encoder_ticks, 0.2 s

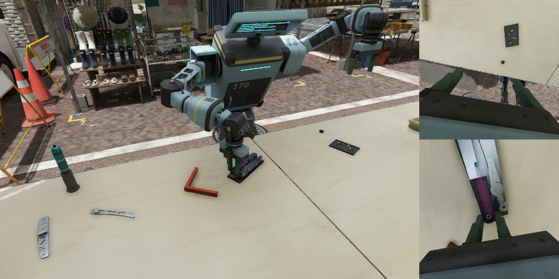R joints 116 45 -96 86 87 -80 -77, 576 -293 801, 0 0 -100, 89 46 1, 26. L joints 10 122 36 102 122 -94 29, 443 395 1089, 0 0 -100, 0 -100 0, 110. Torso joints 357. Base. Camera 1271 -613 1413, -81 26 -52, 32 95 -3
3363,2565,955,3021,3043,1143,1174,26,2156,3439,2463,3212,3434,979,2383,110,357,0,0,2048

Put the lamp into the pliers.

3361,2564,954,3022,3042,1145,1176,41,2156,3439,2463,3212,3434,979,2383,110,357,0,0,2048
